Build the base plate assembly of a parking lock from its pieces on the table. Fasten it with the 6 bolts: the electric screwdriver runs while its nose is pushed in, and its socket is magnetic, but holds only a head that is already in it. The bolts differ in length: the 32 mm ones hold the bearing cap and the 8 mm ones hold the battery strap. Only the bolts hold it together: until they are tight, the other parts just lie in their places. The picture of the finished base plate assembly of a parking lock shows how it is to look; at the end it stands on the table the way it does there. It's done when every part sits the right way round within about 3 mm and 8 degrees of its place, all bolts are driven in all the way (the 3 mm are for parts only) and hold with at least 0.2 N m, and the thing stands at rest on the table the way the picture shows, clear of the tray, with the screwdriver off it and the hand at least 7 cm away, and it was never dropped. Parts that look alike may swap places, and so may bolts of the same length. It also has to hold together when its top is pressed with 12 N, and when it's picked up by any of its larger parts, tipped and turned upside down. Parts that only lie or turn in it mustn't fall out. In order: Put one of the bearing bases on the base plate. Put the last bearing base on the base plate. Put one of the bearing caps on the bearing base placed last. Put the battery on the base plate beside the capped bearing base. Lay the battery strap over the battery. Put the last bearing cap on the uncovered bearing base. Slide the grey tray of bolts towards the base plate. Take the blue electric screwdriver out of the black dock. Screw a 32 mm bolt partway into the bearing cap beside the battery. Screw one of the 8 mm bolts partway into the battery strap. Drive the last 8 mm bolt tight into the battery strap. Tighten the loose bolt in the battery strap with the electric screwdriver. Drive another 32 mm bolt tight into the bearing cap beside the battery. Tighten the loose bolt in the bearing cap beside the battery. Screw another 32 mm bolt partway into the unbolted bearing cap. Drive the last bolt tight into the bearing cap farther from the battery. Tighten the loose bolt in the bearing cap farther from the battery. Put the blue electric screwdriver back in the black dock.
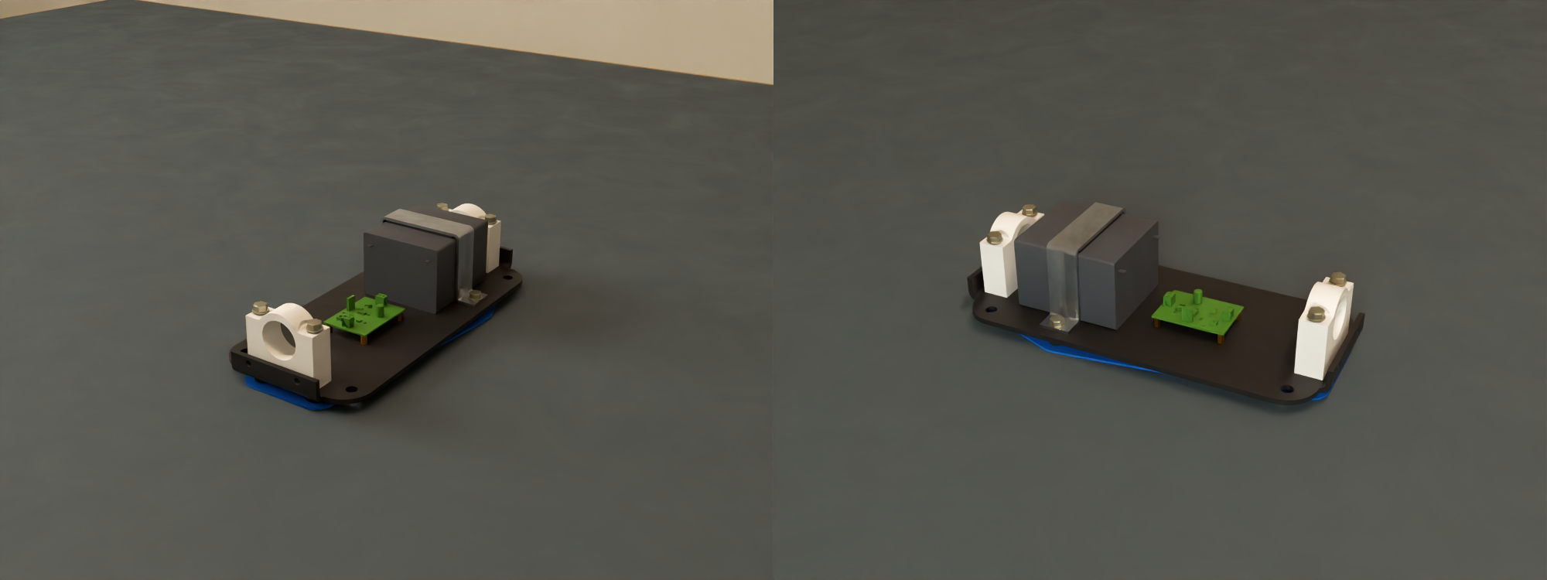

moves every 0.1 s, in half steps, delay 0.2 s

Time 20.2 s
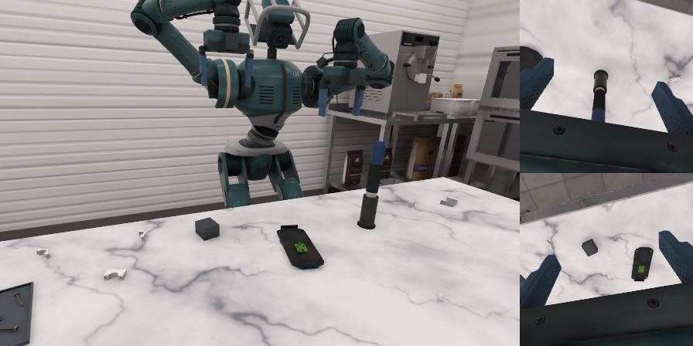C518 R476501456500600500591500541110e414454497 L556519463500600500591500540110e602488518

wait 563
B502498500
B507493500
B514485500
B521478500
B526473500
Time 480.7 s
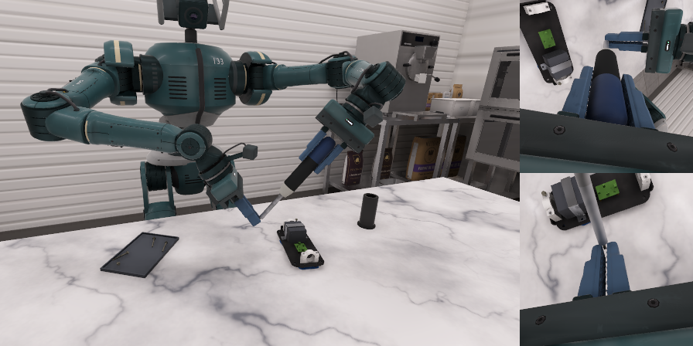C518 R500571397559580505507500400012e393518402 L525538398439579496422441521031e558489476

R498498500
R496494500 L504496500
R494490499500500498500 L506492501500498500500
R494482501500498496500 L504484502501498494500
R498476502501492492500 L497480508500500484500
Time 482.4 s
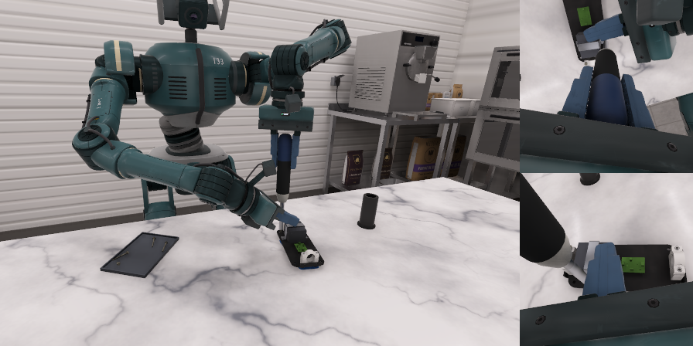C518 R522573402579550535541500409000e411536413 L513542406501600499402502520031e547468471

L500498500500500498500
hold
hold
hold
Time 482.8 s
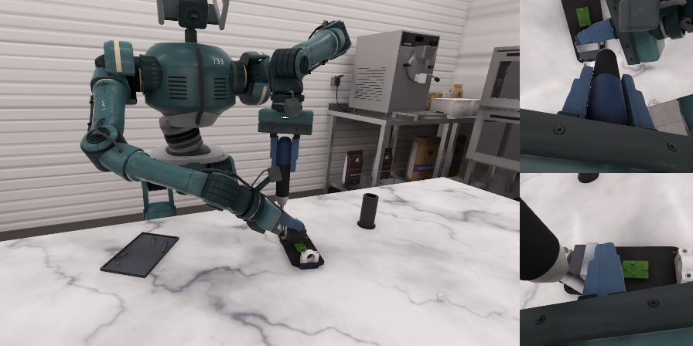C518 R524576403579550535540500409000e413537414 L513543406502600499402502520031e547469470

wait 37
L502500502
L504502502
L506506503
L506506503
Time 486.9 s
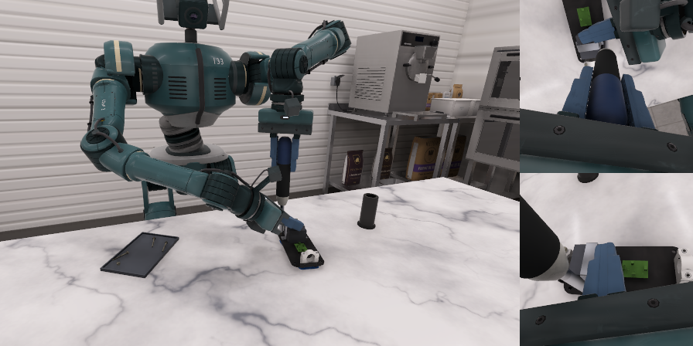C518 R524576403579550535540500408000e413537414 L514544406502600499402502520031e547469471

L506504503e502496500
L504504502
L500504500
L500504500
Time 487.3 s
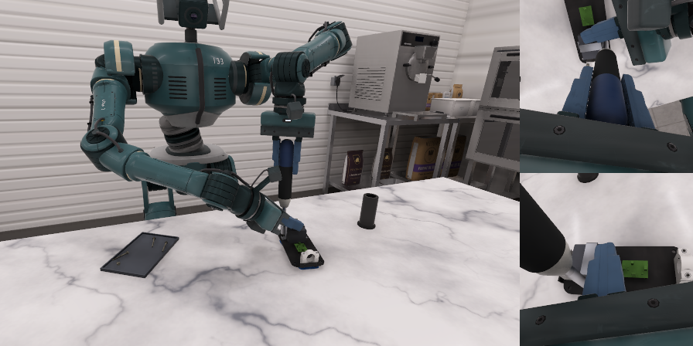C518 R524576403579550535540500409000e413536414 L515545407502600499402502520031e548469471

L500498500
hold
hold
hold
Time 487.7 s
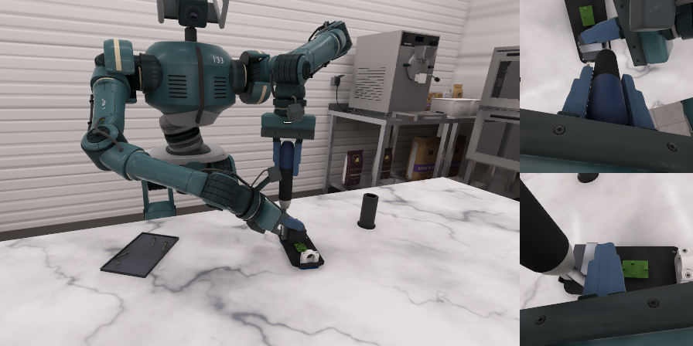C518 R524576403579550535540500409000e413536414 L515546407502600499402502520031e548469471

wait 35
L498498498
hold
L498498502
hold
L500498502
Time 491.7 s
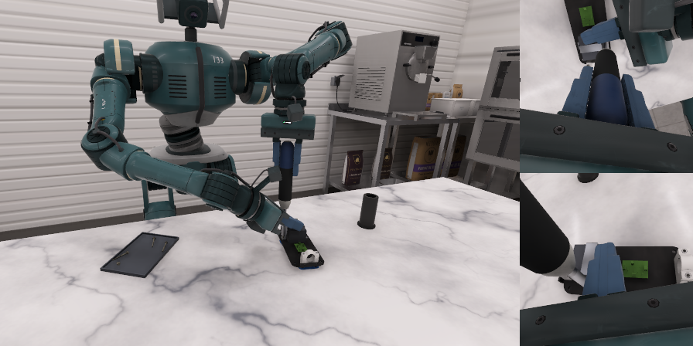C518 R524576403579550535540500408000e413536414 L515546407502600499402502520031e548469471

hold
L500498498
hold
L500500500
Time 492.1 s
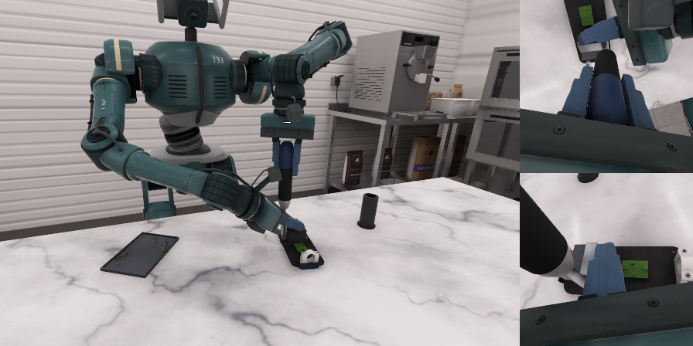C518 R524576403579550535540500408000e413536414 L515546407502600499402502520031e548469471

hold
L500502502
hold
L500502500
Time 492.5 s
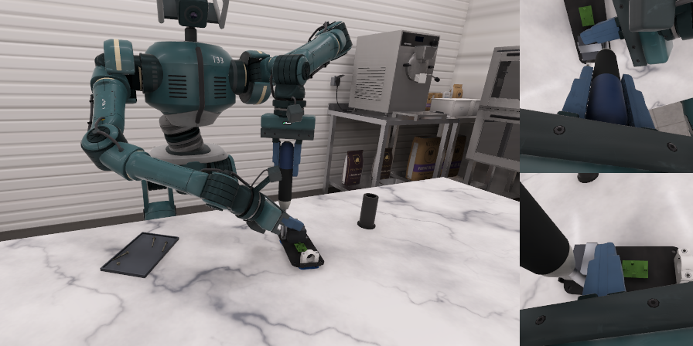C518 R524576403579550535540500408000e413536414 L515546407502600499402502520031e548469471

L500502500
L500502500
L500498500
hold
hold
